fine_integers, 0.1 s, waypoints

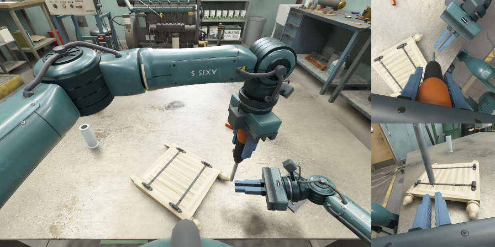R 380 -163 100, 17 96 -23, 98 -18 0, 8. L 389 -136 274, 0 0 -100, -97 -26 0, 37. Base. Head 0 41. Camera 114 0 587, 75 0 -66, 0 -100 0
37991,-16263,10024,-15245,-12770,-12049,839,38948,-13649,27385,24864,-19145,2,3709,0,0,0,2,7158

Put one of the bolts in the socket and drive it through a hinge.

37755,-20114,10756,-16441,-11831,-10734,920,42865,-10345,27377,24859,-19150,4,2731,0,0,0,112,7158
